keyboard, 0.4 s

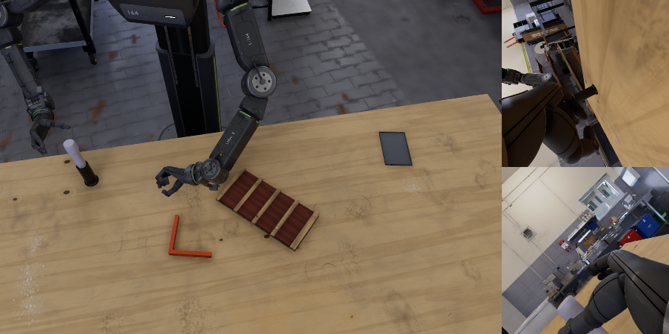R -588 985 754, 87 -7 -49, -49 -13 -86, 81, tips 13 -10 103, 18 88 105, 3 90 105, -10 90 102, -24 88 85. L -278 1108 637, -73 42 -55, 58 -6 -81, 4, tips 15 -27 90, 15 -52 92, 5 -36 62, -9 -34 56, -18 -33 50. Base. Camera 1200, 1 84 55, 100 -1 0

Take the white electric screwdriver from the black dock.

R> a1 f47
